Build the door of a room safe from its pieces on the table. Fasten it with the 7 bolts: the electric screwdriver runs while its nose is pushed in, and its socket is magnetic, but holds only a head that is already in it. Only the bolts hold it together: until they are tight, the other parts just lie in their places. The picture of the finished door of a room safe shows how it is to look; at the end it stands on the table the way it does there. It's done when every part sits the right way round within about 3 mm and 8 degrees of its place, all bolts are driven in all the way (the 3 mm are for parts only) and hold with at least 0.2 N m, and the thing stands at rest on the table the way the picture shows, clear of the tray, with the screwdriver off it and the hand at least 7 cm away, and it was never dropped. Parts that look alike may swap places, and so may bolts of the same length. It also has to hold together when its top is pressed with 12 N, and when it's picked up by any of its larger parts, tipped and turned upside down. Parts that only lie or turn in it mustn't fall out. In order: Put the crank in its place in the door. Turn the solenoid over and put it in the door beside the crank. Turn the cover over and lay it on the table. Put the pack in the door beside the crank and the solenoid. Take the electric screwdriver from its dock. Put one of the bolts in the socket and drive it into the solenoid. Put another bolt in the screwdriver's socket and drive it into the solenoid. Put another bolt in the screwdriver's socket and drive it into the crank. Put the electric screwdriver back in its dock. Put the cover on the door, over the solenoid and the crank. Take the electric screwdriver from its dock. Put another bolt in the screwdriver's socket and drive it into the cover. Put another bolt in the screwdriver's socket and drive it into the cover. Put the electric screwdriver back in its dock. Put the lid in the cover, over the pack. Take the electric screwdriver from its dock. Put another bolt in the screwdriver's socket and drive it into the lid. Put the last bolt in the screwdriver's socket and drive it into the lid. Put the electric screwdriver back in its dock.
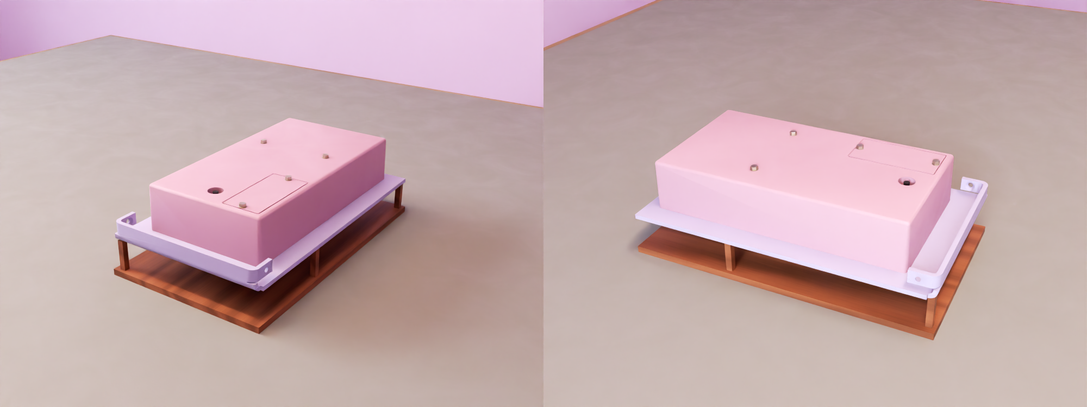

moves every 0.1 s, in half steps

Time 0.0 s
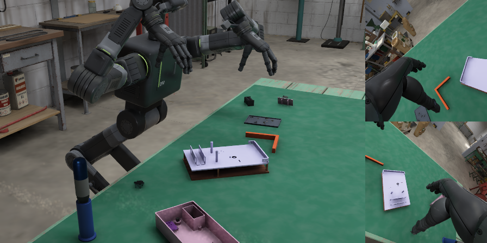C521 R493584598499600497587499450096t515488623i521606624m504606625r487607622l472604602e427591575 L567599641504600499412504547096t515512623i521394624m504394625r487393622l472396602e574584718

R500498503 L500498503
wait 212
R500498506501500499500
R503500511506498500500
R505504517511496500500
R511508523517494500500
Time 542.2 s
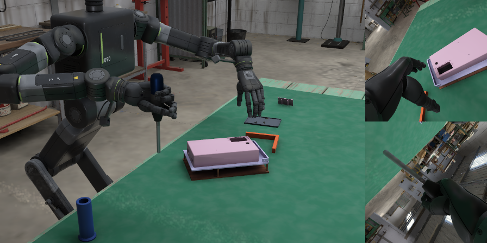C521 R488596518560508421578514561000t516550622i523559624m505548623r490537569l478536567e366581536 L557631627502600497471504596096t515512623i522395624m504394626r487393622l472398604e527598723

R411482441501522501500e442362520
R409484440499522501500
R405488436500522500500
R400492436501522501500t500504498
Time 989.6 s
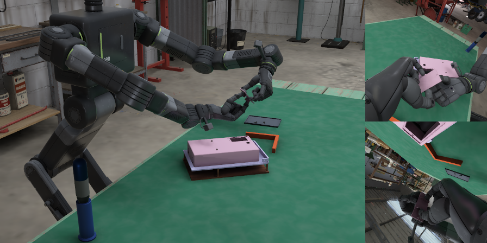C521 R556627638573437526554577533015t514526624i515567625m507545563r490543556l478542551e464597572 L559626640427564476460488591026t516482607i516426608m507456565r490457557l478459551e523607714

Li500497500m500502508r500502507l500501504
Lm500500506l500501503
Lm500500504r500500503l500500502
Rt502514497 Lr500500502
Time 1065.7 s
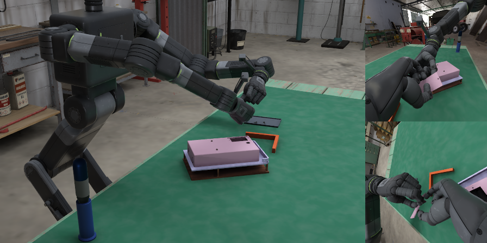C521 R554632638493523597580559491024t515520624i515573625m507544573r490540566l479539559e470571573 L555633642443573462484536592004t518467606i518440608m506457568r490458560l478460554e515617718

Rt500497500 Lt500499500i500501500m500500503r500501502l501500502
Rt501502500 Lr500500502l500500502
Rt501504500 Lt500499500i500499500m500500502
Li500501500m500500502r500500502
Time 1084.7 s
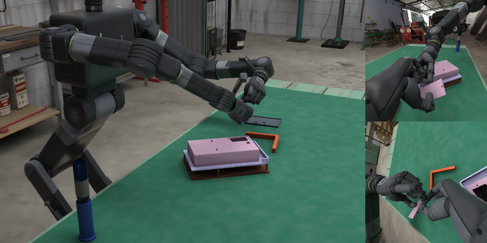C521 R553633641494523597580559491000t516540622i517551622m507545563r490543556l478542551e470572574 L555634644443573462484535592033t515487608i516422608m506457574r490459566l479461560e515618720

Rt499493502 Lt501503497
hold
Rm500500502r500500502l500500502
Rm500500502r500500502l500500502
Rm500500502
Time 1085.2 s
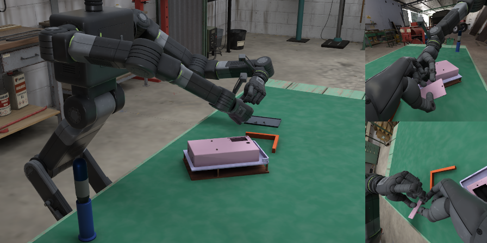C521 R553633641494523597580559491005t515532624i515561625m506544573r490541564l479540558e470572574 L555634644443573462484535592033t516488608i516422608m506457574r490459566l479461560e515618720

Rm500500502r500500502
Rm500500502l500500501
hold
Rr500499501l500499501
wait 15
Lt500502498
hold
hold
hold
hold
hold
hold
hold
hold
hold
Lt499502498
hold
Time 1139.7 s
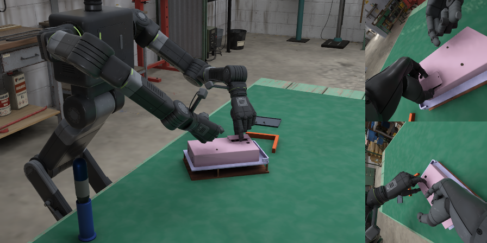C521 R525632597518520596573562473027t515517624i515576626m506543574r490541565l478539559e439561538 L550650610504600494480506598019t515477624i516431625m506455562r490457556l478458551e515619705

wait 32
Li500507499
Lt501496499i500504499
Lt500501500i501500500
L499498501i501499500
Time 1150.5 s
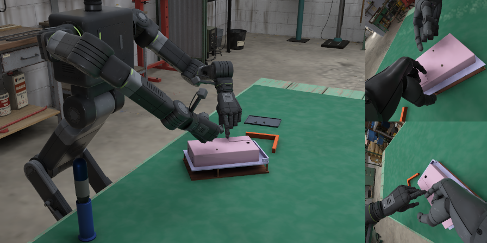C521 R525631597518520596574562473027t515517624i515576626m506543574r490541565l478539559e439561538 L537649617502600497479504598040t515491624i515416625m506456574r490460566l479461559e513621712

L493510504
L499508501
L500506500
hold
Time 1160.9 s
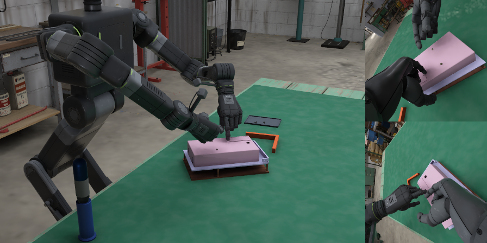C521 R525632597518520596574562473027t515517624i515576626m506543574r490541566l479539559e439561538 L538650617501600496480504598040t515491624i515416625m506456574r490460566l479461559e512621713

L499494499500500500500
L500490497
L502488496
hold
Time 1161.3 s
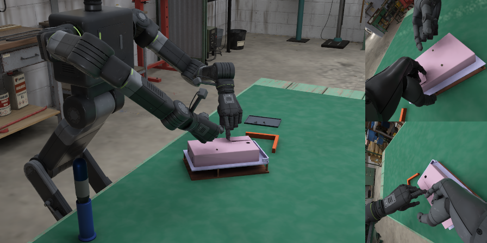C521 R525632597518520596573562473027t515517624i515576626m506543574r490541566l479539559e439561538 L538649616501600496481504598039t515491624i514417625m506456574r490460566l479461559e513621712

L500494500i499499500
Li502499500
hold
hold
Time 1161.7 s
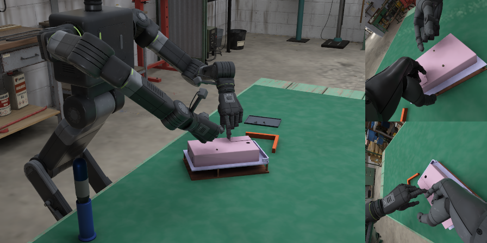C521 R525632597518520596574562473027t515517624i515576626m506543574r490541566l478539559e439561538 L539649616501600496480504598040t515491624i514416625m506456574r490460566l479461559e513621712

hold
L501498499
L513498496
L526496492
L541494491
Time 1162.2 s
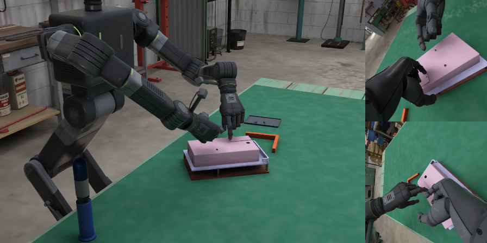C521 R525632597518520596573562473027t515517624i515576626m506543574r490541566l479539559e439561538 L541649615501600496480504598040t515491624i515416625m506456574r490460566l479461559e514620710

L548494490
L540500492
L524504493
L510508499
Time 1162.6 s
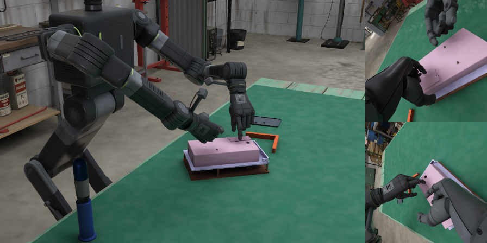C521 R525632597518520596573562473027t515517624i515576626m506543574r490541566l479539559e439561538 L548649613501600497480503598040t515491624i515416625m506456574r490460566l479461559e516618707

L503506500
L499504501
hold
hold
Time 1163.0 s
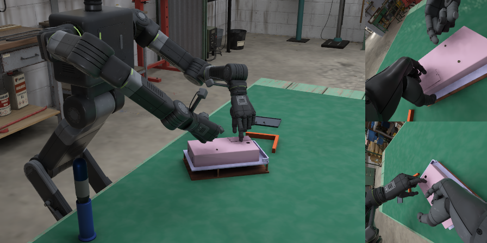C521 R525632597518520596573562473027t515517624i515576626m506543574r490541566l479539559e439561538 L549650613501600496480504598040t515491624i515416625m506456574r490460566l479461559e515618706

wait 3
L499500501
hold
hold
L499500501
hold
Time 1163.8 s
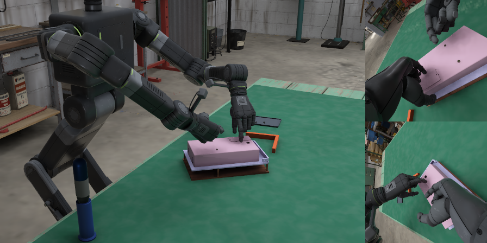C521 R525632597518520596573562473027t515517624i515576626m506543574r490541566l479539559e439561538 L549650613501600496480504598040t515491624i515416625m506456574r490460566l479461559e515618706

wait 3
Li501500500
hold
hold
L497500503
hold
L498500504
L498500504
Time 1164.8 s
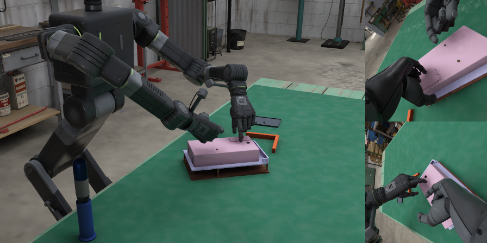C521 R525632597518520596574562473027t515517624i515576626m506543574r490541566l478539559e439561538 L549650613501600496480504598040t515491624i515415625m506456574r490460566l479461559e515619707

L497500506
Li500502500
L498500504
L498500504i500503501
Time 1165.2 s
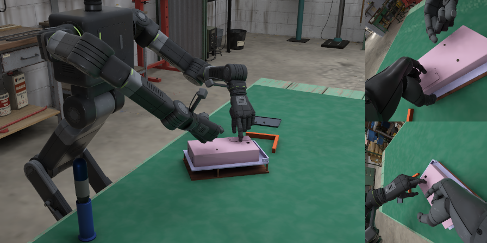C521 R525632597518520596574562473027t515517624i515576626m506543574r490541566l478539559e439561538 L549651614501600496480504598040t515491624i515414625m506456574r490460566l479461559e515619707

L498500504
L497500506
Li500504500
L497500506
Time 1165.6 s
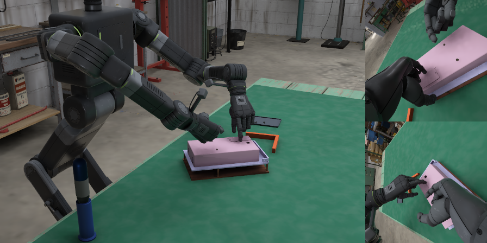C521 R525632597518520596574562473027t515517624i515576626m506543574r490541566l479539559e439561538 L549650614501600496480504598040t515491624i515414626m506456574r490460566l479461559e515619708

L498500504503500500500
L498500507i500505500
hold
Li500505500
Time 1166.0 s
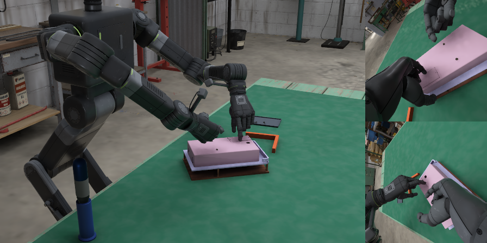C521 R525632597518520596574562473027t515517624i515576626m506543574r490541566l478539559e439561538 L549650615502600497480504598040t515491624i515416626m506456574r490460566l479461559e515619709

L498500504
hold
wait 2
Li501502499e493510493
hold
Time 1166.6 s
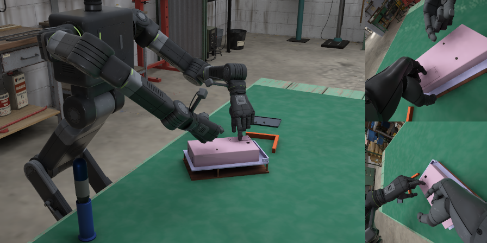C521 R525632597518520596574562473027t515517624i515576626m506543574r490541566l479539559e439561538 L549651615501600497480503598039t515491624i515418625m506456574r490460566l479461559e515619708

Li501500500
Li500499500
hold
Li500499500
hold
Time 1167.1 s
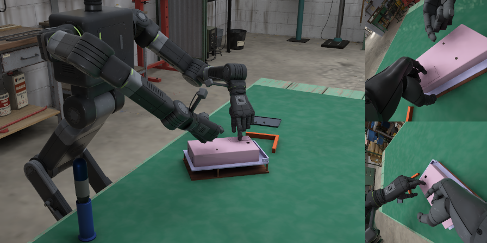C521 R525632597518520596574562473027t515517624i515576626m506543574r490541566l478539559e439561538 L549651615501600497480503598039t515491624i515417625m506456574r490460566l479461559e514620708

Li500499501
hold
hold
Li499498500
hold
hold
Li500497500
hold
hold
Li499496499
hold
hold
Li499496500
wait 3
Li500496500
Li500495500
hold
hold
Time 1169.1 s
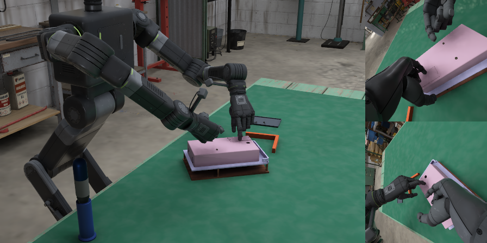C521 R525632597518520596573562473027t515517624i515576626m506543574r490541566l478539559e439561538 L549650616501600497480503598039t515491624i515416625m506456574r490460566l479461559e514620708

hold
Li499495500
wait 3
Li499494500
L497500500
hold
L496500498
L494500500
hold
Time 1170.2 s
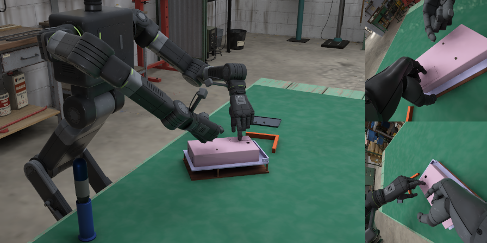C521 R525632597518520596573562473027t515517624i515576626m506543574r490541566l479539559e439561538 L549650616502600497480503598039t515491624i514416626m506456574r490460566l479461559e514620708

L494500500
L493500498
Li501494499
L492502500
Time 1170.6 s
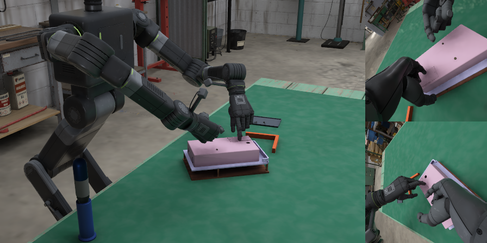C521 R525632597518520596573562473027t515517624i515576626m506543574r490541566l479539559e439561538 L548650616502600497480503598040t515491624i514415625m506456574r490460566l479461559e514620708

Li501495500
L492500500
Li501496500
L494502500i501496500
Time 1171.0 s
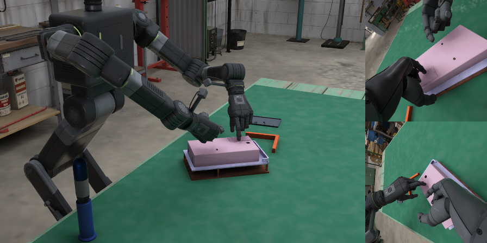C521 R525631597518520596573562473027t515517624i515576626m506543574r490541566l479539559e439561538 L548650616502600497480503598040t515491624i515414625m506456574r490460566l479461559e514620709

hold
Li501497500
hold
hold
Li500498500
hold
hold
Li500498500
hold
Li500499500
hold
hold
hold
Li500499500
hold
hold
Li500500501
hold
hold
hold
Li500500499
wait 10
Li501501501
hold
hold
hold
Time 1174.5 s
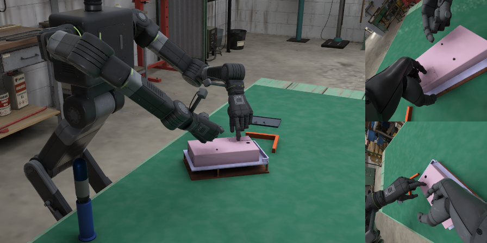C521 R525632597518520596574562473027t515517624i515576626m506543574r490541566l479539559e439561538 L547650616502600497480504598040t515491624i515415626m506456574r490460566l479461559e514620709

Li500501500
L496500501
L496496501
L499490501
L510482504
L522476509
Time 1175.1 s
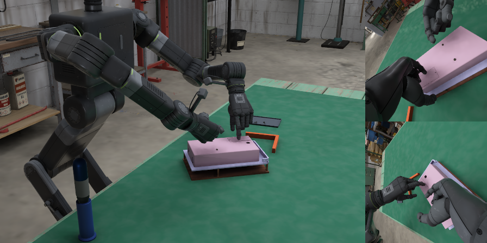C521 R525632597518520596573562473027t515517624i515576626m506543574r490541566l478539559e439561538 L548649616501600497480503598039t515491624i515416626m506456574r490460566l479461559e514620709

L537476512
L545476512
L538482511i500499499
L528486509
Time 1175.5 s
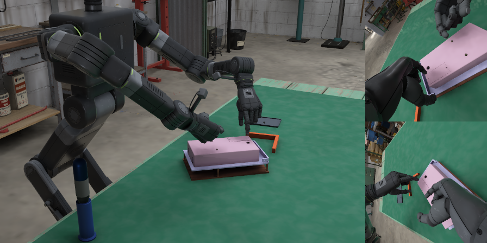C521 R525632597518520596573562473027t515517624i515576626m506543574r490541566l479539559e439561538 L556645618501600497480503598039t515491624i515416625m506456574r490460566l479461559e517616708

L511492506i500499500
hold
hold
L499498501
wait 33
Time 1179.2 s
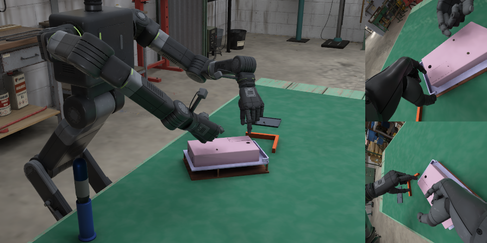C521 R525632597518520596573562473027t515517624i515576626m506543574r490541566l479539559e439561538 L557645619501600497480503598040t515491624i515415626m506456574r490460566l479461559e517616708

L493506504
L489516508
L486522511499500499500
L488522511
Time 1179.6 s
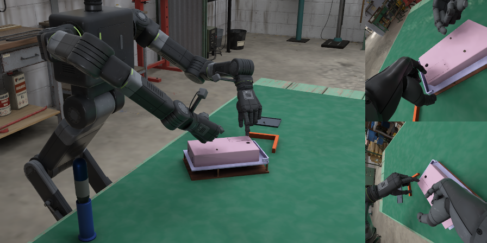C521 R525632597518520596573562473027t515517624i515576626m506543574r490541566l478539559e439561538 L555648620502600497480504598040t515491624i515415626m506456574r490460566l479461559e516617710

L491518508
L496512504
L499506501
hold
hold
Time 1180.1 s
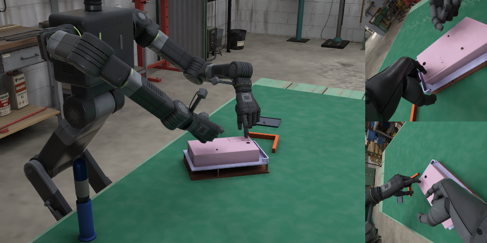C521 R525631597518520596574562473027t515517624i515576626m506543574r490541566l479539559e439561538 L555650621502600496480504598040t515491624i515416626m506456574r490460566l479461559e515618711

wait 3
L497500500
L496500501
L494500500
hold
L494498500
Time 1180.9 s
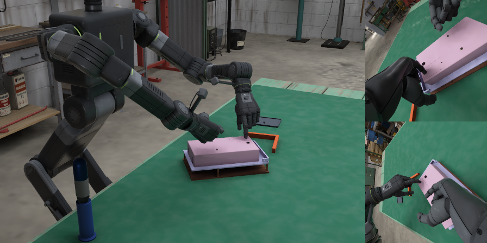C521 R525632597518520596573562473027t515517624i515576626m506543574r490541566l478539559e439561538 L555650621502600496480504598040t515491624i515416626m506456574r490460566l479461559e515619711

hold
L494500500
L494500500
hold
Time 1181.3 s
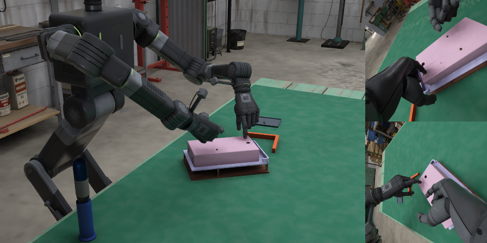C521 R525632597518520596574562473027t515517624i515576626m506543574r490541566l479539559e439561538 L554650620502600496480504598040t515491624i515415626m506456574r490460566l479461559e515619711

L494500500
Li500501499
hold
hold
L499500501
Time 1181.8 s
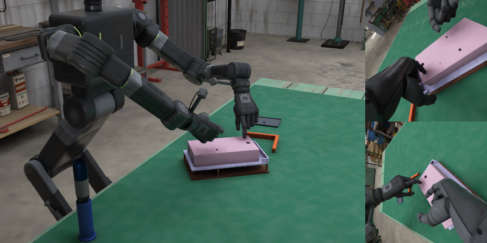C521 R525632597518520596574562473027t515517624i515576626m506543574r490541566l479539559e439561538 L553651620502600496480504598040t515491624i515416625m506456574r490460566l479461559e515619711

hold
Li501501501
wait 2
L499498501
L499494501
L500488500
L511476497
L521468493i500499500
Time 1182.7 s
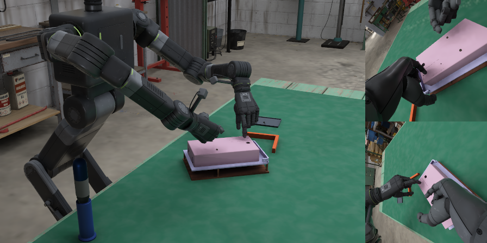C521 R525632597518520596573562473027t515517624i515576626m506543574r490541566l478539559e439561538 L554650620502600497480504598039t515491624i516417626m506456574r490460566l479461559e515618711

L524470493
L517478495
L510488499
hold
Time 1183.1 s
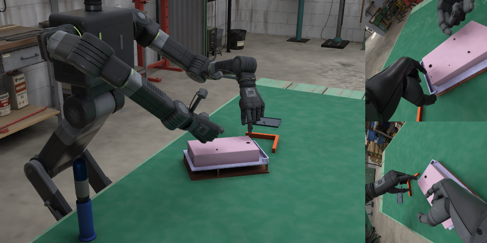C521 R525632597518520596573562473027t515517624i515576626m506543574r490541566l479539559e439561538 L558645619502600497480504598040t515491624i516416626m506456574r490460566l479461559e517616708

hold
L499496501
hold
hold
L499498501
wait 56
Rt500497501i500505501m500500505r500499501
Rt500488501i502514501m499503521r500498514l501499506
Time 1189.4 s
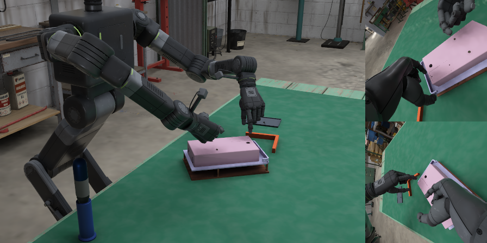C521 R525632597518520596573562473028t515517625i515576626m506543575r490540566l479539559e439561538 L558645619502600497480504598040t515491624i516416626m506456574r490460566l479461559e517616708

Rt500478500i504522500m498525542r498512541l501501527
Rt500475498i505522499m498549544r497544554l497525546
Rt500481497i504515498m499558529r496561541l492559539
Ri502509498m500535510r499551516l492562517
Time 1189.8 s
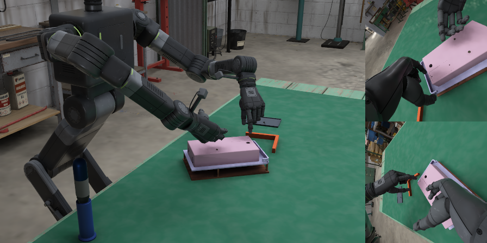C521 R525632597518520596574562473087t515491624i520602625m504586625r487576622l476561607e439561538 L558645619502600497480504598040t515491624i516416626m506456574r490460566l479461559e517616708

Ri501504499m500519501r500529500l497538498
Rt500499500m500508500r501513498l500515494
Rl500507496
hold
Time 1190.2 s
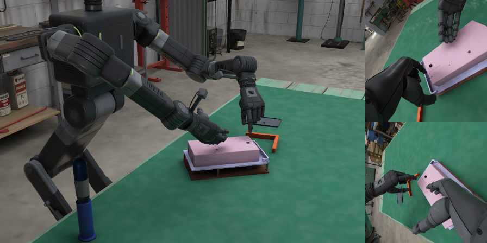C521 R525632597518520596573562473096t515488623i521606624m504606626r488606622l472603603e439561538 L558645619502600497480504598040t515491624i516416626m506456574r490460566l479461559e517616708

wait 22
R497498500
R490494496506502503500
R480492488511506506500
R465486478524514513500
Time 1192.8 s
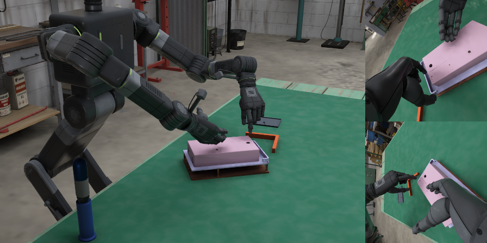C521 R524631596519517597572565474096t515488623i521606624m504607626r488606622l472602603e438561537 L558645619502600497480504598040t515491624i516416626m506456574r490460566l479461559e517616708

R454484469535520516500
R446480461548528524500
R443480458555532525500
R443480455559534527500
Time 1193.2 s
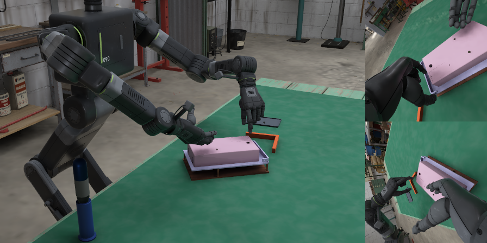C521 R516628590532497595560578482096t515488623i521606624m504607626r488606622l472602603e425562531 L558645619502600497480504598040t515491624i516416626m506456574r490460566l479461559e517616708

R446482455562534527500e417526474
R449486458563534525500e411536477 Le497504494
R451488458562536524500e406544482
R451492455560536523500e403546488
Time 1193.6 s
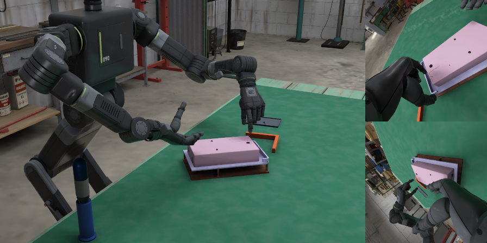C521 R506624579559467573541591509096t515488623i521606624m504607626r488607622l472602603e408569527 L558645619502600497480504598040t515491624i516416626m506456574r490460566l479461559e517616708

R453488451560536520500
R450494451562538518500
R450496448560538517500
R447500448559538515500
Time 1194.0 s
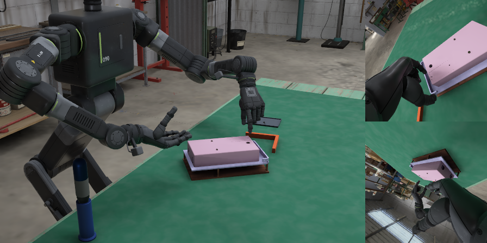C521 R498623568577453543535588533096t515488623i521606624m504607626r488607622l472602603e391574526 L558644619502600497480504598040t515491624i516416626m506456574r490460566l479461559e517616708

R443502444559540513500
R439504442559542513500
R435504441559544510500
R432504441556544507500
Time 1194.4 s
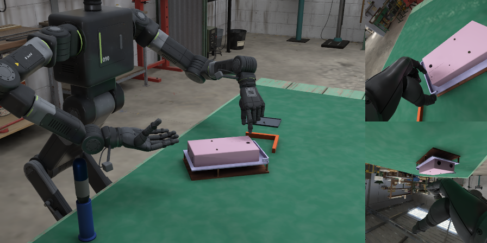C521 R487624555588453500539573556096t515488623i521606624m504607626r488607622l472602603e376576528 L558645619502600497480504598040t515491624i516416626m506456574r490460566l479461559e517616708

R426506438555544505500
R421508437555546503500
R416510439554546501500
R411512444550546500500
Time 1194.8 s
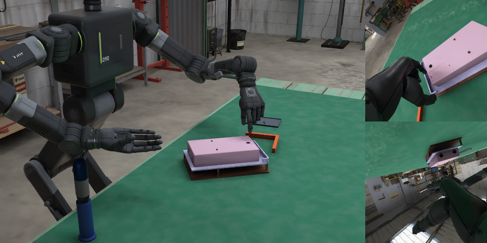C521 R469628540581467452559548565096t515488623i521606624m504607626r488607622l472602603e363573533 L558644619502600497480504598040t515491624i516416626m506456574r490460566l479461559e517616708

R406510448544544500500
R406512451541544497500
R406514451538544497500
R410516456534542495500
